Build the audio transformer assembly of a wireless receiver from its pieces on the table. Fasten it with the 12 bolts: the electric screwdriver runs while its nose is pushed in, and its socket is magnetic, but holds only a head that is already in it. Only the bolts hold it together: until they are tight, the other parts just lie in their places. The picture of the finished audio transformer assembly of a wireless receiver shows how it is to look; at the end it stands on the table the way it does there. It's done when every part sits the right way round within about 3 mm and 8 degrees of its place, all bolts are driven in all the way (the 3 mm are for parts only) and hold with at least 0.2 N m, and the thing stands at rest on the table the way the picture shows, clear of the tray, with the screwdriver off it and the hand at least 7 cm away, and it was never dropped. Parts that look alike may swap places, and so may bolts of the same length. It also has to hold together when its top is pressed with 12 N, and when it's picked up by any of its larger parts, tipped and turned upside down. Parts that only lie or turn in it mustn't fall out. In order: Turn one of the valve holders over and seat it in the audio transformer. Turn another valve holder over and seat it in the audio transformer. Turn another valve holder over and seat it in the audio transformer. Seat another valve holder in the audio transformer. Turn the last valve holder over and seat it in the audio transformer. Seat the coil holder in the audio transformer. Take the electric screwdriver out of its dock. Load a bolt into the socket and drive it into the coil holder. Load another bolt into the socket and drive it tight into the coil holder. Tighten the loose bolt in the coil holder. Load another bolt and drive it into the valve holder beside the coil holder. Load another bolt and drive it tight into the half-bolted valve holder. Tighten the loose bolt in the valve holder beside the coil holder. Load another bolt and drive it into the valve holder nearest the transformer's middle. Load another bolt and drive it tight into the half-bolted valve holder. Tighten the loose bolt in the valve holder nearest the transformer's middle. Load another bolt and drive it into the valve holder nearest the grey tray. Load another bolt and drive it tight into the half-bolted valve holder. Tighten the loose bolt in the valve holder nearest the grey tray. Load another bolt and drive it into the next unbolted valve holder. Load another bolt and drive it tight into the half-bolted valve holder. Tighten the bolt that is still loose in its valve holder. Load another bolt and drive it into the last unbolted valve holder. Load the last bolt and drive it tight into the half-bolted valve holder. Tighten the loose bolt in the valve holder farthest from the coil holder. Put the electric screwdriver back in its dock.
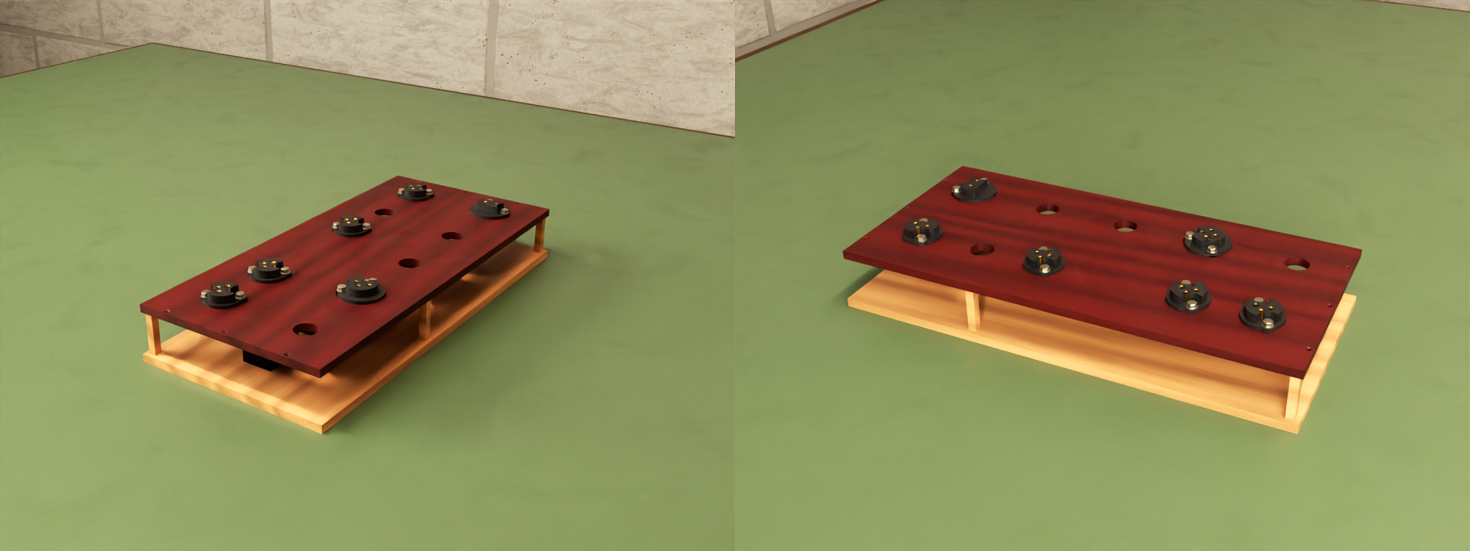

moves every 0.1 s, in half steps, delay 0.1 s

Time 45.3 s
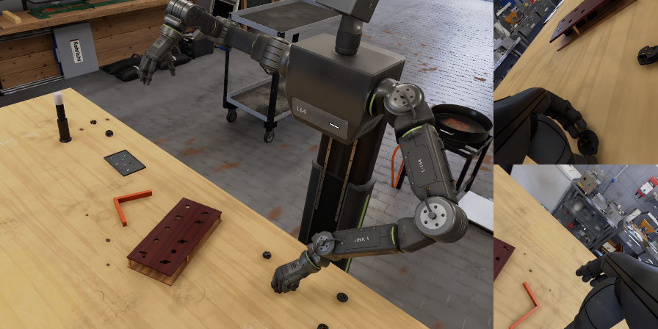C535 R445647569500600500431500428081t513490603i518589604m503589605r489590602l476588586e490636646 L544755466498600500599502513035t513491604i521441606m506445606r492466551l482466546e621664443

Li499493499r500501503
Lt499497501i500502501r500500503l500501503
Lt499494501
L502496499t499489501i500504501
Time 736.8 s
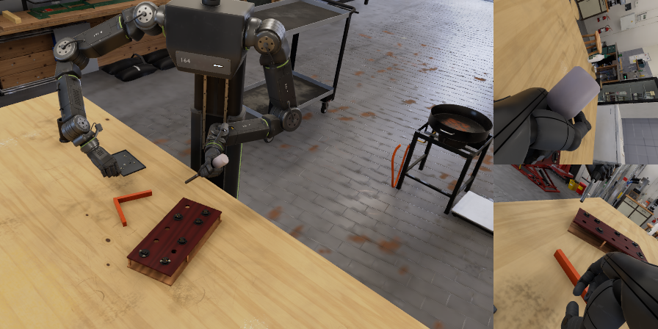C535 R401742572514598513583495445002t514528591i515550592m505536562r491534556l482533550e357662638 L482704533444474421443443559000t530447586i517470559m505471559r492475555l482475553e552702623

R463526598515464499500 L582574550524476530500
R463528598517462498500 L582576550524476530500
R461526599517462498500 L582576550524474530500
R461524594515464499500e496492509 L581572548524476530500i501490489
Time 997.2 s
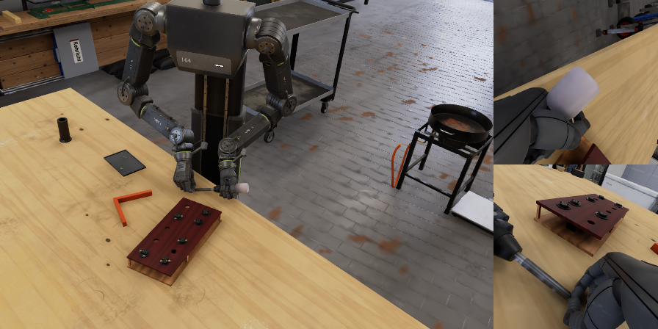C535 R470758574536593491477500403000t515534590i516542590m506538554r492535549l482534544e405702651 L502744553479489403460410518000t530445585i517469559m505471559r492475555l482475553e548699646

hold
hold
hold
L498500501
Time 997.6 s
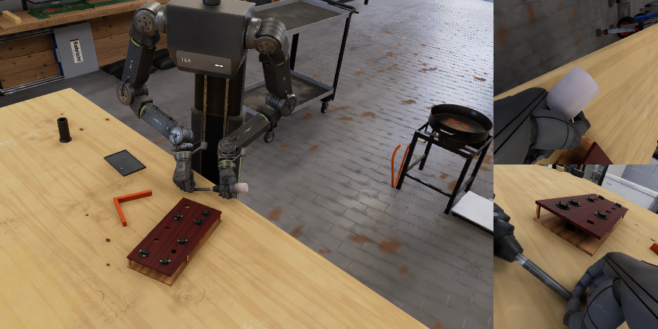C535 R470758574536593491477500403000t514533590i516543591m506538554r492535549l482534544e405702651 L501744553479490403460410518000t530445585i517469559m505471559r492475555l482475553e548699646

L502498499
Rt501503499i500498499 L508496498
Rt500501500i500499500 L513494495r499490489
Rt500499500i500501500 L518492495
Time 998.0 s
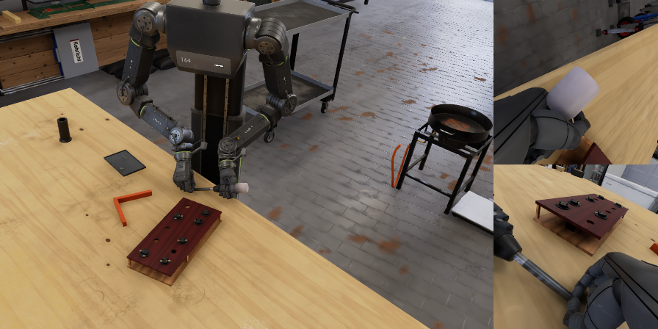C535 R470758574536593491477500403000t514533590i516543591m506538554r492535549l482534544e405702651 L502744553479490403461410518000t530445585i517469559m505471559r492475555l482475553e548699646

Rt500498500i500501500 L521492494
R501504502 L520492494
Ri500501500 L514494497
Rt500498501
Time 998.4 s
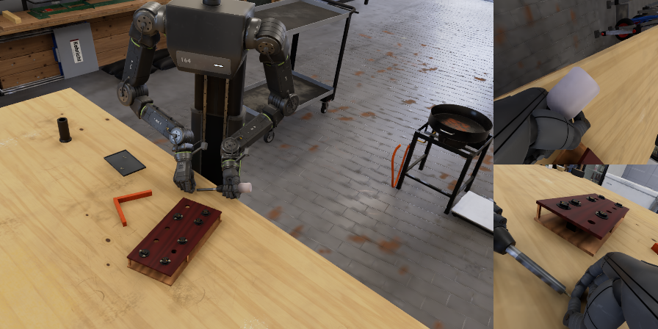C535 R470759574536593491477500403000t515533589i516544591m506538554r492535549l482534544e405702651 L505743552479489403460410519000t530445585i517469559m505471559r492474555l482475553e550698646

Rt500497501i500502500
Rt500497502i500502501
Ll500492485
Rt500497502
Rt500496502
Ri499501501
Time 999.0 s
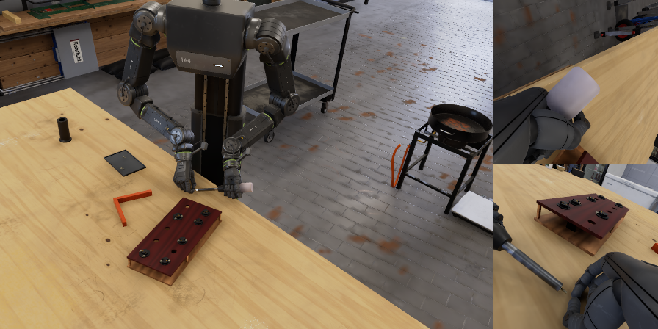C535 R471759574536593491477500403000t515531589i516545591m506538554r492535549l482534544e405702651 L506743552480489403460410519000t530445585i517469559m505471559r492474555l482475553e551698646

Rt499496503 Lm499492490
hold
Lr499491488
hold
hold
hold
Lm500492490
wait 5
Rt499496503
hold
hold
Ri501500500 Lr500490489
hold
hold
R499502503 L503496501
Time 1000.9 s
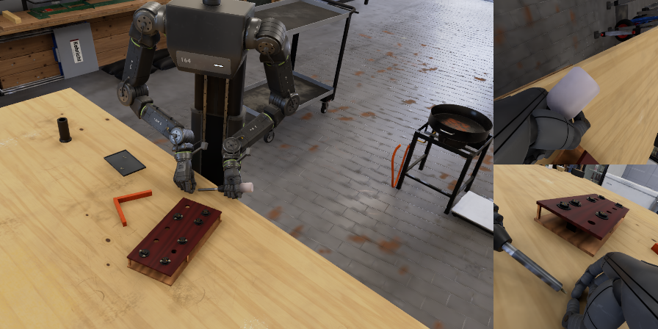C535 R471758574536593491477500403000t515531590i516546591m506538554r492535549l482534544e405702651 L506743552480489403460410519000t530445585i517469559m504471559r493474555l482475553e551698646

R501500502i499499499 L504490500r499491489
R501494502 L507478496499500498500
R501490502t498494502i499502500 L508466494498502496500
R499484498498498501500t499494501 L502450486493508490500r498491489
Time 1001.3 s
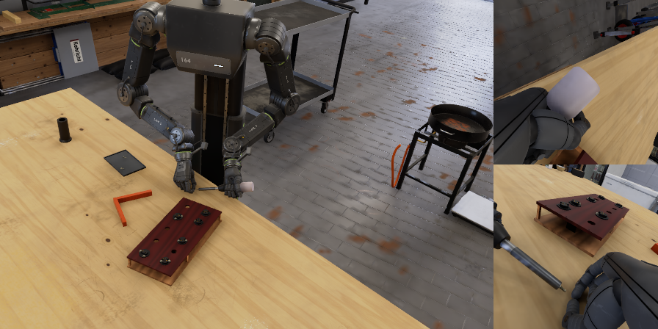C535 R471758574536593491477500403000t514530591i516545591m506538554r492535549l482534544e405702651 L507741552480489403460410519000t530445585i517469559m504471559r493474555l482475553e552698646

R497480495t500498499i500503500m500500501r500500501l500500501 L492436480487514484500
R494474485497496504500t501502498i500503500m500501503r500499503l500499503 L479426472482518478500
R491470478496494506500t501503499i500503501m500499506r500499504 L470422468478522475500m500492490
R489466470496490509500m500499506r500500503l500500502 L464418465475524473500
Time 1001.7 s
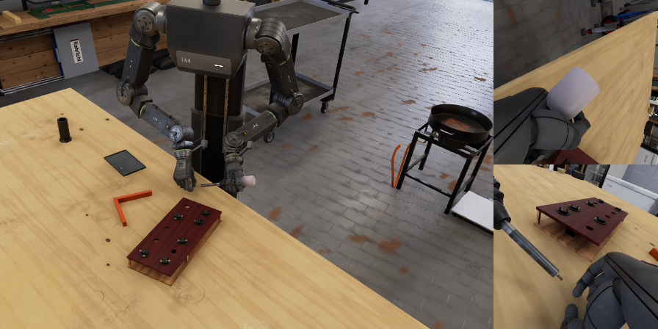C535 R470755573536593491478499402004t514526591i516548591m506538555r492535550l481534545e404702650 L506732549472485405454415527000t530445585i517469559m504471559r492475555l482475553e555697645

R488466463494488510500r500500503l500500501 L463418463474524471500
R488466459491488509500m500500502r500499503l501499503 L462418461474524471500
R491468460491488509500 L462418461475526468500t500496498
R490470463494488510500m500500501 L464416460475526468500
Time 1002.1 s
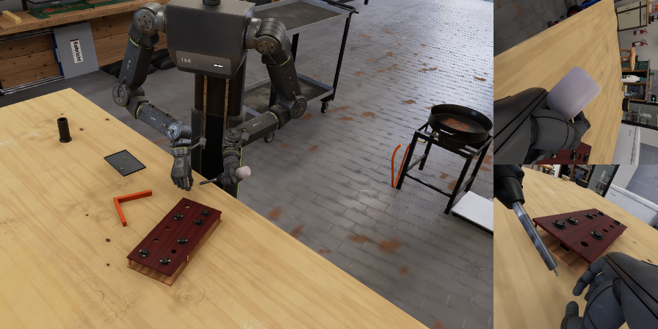C535 R468750567531594490484495401003t514528591i516550592m506537561r492534554l482533548e402702645 L499718542457477413446429545000t530445585i517469559m505471559r492475555l482475553e557698639

R490470463494488510500 L464416460474526471500
R489468461494488510500e483490457 L462428461474526471500t499496498
R491466460491488509500 L463440463474526471500
R491464460491488509500 L462460466474526471500
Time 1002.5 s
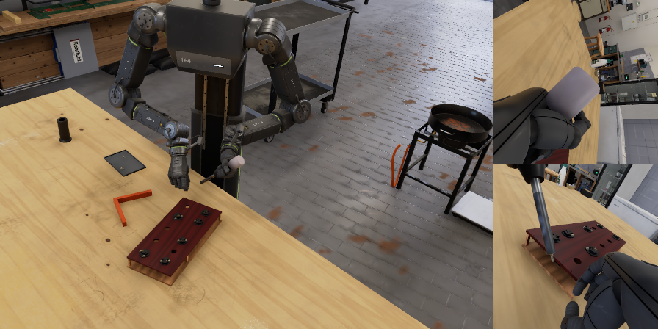C535 R466745560527596488491490401003t514528591i516550592m506537562r492533555l482533550e399700639 L492704535440474424443447563000t530445586i517469559m505471559r492475555l482475553e560698629

R492464462493488508500 L463476467475526468500r499490489
R491466460494488510500 L460488466475526468500t498496497
R489472456492488511500 L461496464475524468500
R488480455492488511500 L461498464476524470500
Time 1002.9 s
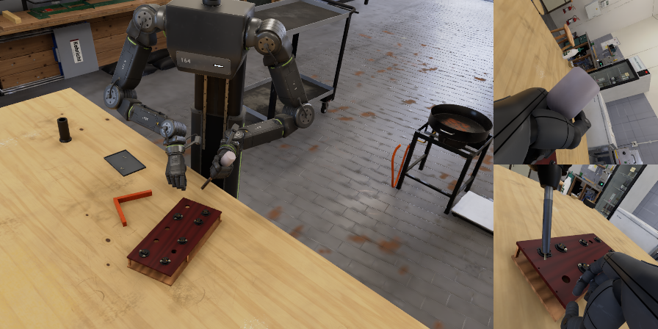C535 R465740554523596486498486401003t514528591i516550592m506537562r492533555l482533550e397699632 L486699530427475437446465576000t530445586i517469559m505471559r492474555l482475553e562698620

R487488453492486511500 L462502466476526470500
R486494451492486511500 L464500465476526470500
R486496451492486511500e490482458 L463498463475526468500
R484498452490486512500 L463498463477524469500
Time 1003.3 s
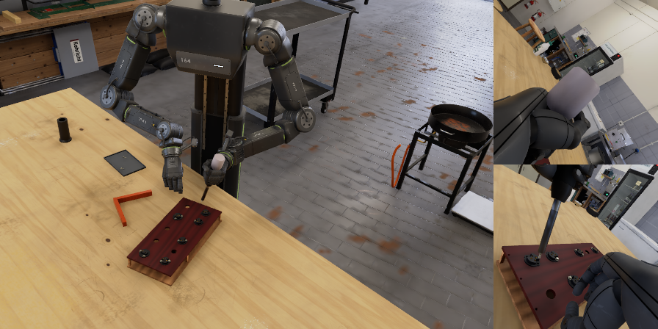C535 R462737545517597484508482402003t514528591i516550592m506537562r492533555l482533550e396696625 L478699524414481453455490588000t530445585i517469559m505471559r492474555l482475553e562697610

R485498454490486512500 L464502465478522471500
R483498455492486511500 L472508472484518477500
R484496456491486509500 L481516481486514482500
R485496458491488509500 L491522491
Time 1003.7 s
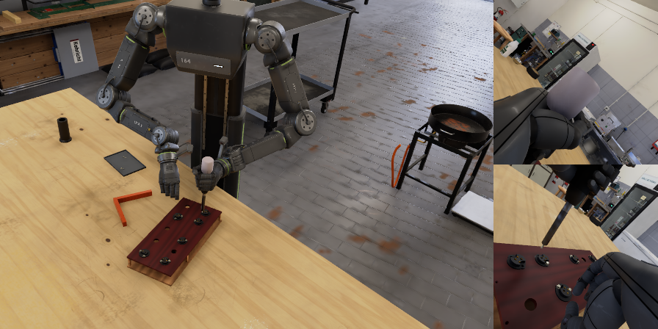C535 R460737537512597480516478404003t514528591i516550592m506537562r492533555l482533550e395693619 L472700518407489466465507593000t530445585i517469559m505471559r492474555l482475553e561695599

R485498463491488509500 L496526500
R486498469493490508500 L499524503
R488496477495492507500 L500518504
R491496487 L499510503r500491489
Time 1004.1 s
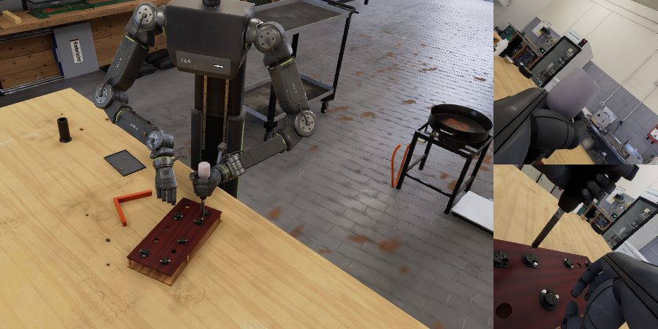C535 R457736529508597476526475407003t514528591i516550592m506537562r492533555l482533550e394691614 L470704517405493471470513594000t530445585i517469559m505471558r492474555l482475553e560693596

L499502503501500497500
hold
hold
hold
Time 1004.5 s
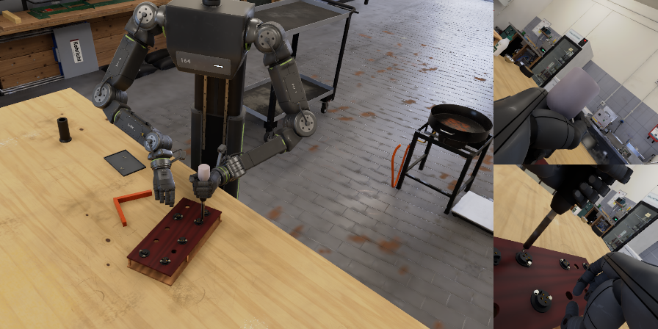C535 R456736527507597475528474407003t514528591i516550592m506537562r492533555l482533550e394690613 L470706517405494471470513595000t530445585i517469559m505471559r493474555l482475553e560693595

R501500502 Lr499491488
hold
hold
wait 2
Lr498491489
